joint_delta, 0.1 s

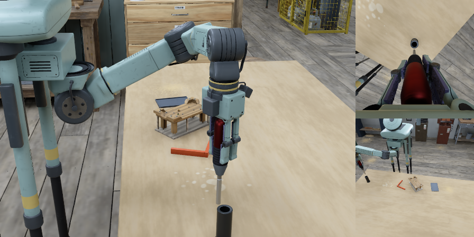R joints -11 115 78 91 64 101 -122, 613 -319 274, 0 0 -100, 61 -79 0, 35. Torso joints 619. Base. Camera 476 -1224 760, 4 91 -41, 100 -4 0

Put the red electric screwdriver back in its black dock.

R499501499499499501500465 B500500500
